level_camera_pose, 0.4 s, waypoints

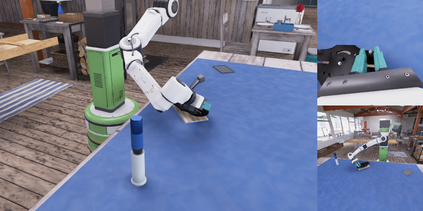R 202 489 953, 64 57 52, 63 0 -77, 22. Base. Camera 557, 0 46 89, 100 0 0
R551622488564557552563500423022 B500500500

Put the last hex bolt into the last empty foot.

R560599499564567538550501413014
